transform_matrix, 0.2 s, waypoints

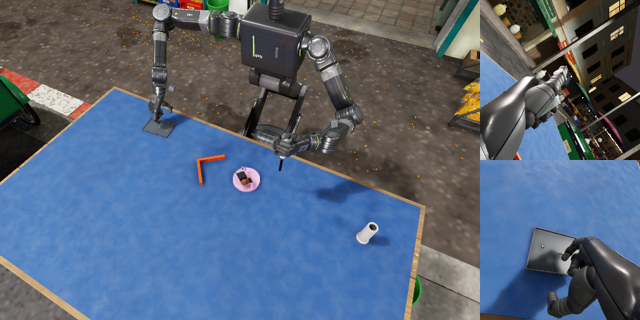R 436 -398 33, -18 19 -96, 95 -23 -22, 40, tips 15 9 116, 15 84 117, 6 43 74, -10 40 66, -21 39 59. L 552 219 338, 2 -98 21, -99 -4 -11, 0, tips 65 -95 79, 22 -48 87, 5 -41 80, -11 -37 76, -29 -47 75. Base. Camera 1176 413 1065, -52 -27 -81, -45 89 -1
right matrix: 0.269 0.946 -0.180 0.436 0.953 -0.234 0.193 -0.398 0.141 -0.223 -0.965 0.033; gripper: 0.040; thumb: 0.015 0.009 0.116; index: 0.015 0.084 0.117; middle: 0.006 0.043 0.074; ring: -0.010 0.040 0.066; little: -0.021 0.039 0.059
left matrix: -0.120 -0.993 0.016 0.552 0.211 -0.041 -0.977 0.219 0.970 -0.114 0.214 0.338; gripper: 0.000; thumb: 0.065 -0.095 0.079; index: 0.022 -0.048 0.087; middle: 0.005 -0.041 0.080; ring: -0.011 -0.037 0.076; little: -0.029 -0.047 0.075
base: 0.000 0.000 0.000

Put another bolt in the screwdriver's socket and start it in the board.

right matrix: 0.269 0.946 -0.180 0.445 0.952 -0.233 0.197 -0.400 0.145 -0.225 -0.964 0.020; index: 0.015 0.085 0.117; little: -0.022 0.040 0.059
left matrix: -0.117 -0.993 0.015 0.552 0.214 -0.040 -0.976 0.219 0.970 -0.111 0.217 0.338; thumb: 0.064 -0.096 0.080; index: 0.022 -0.048 0.082; middle: 0.005 -0.041 0.075; ring: -0.011 -0.038 0.072; little: -0.029 -0.047 0.074
base: 0.000 -0.001 0.000
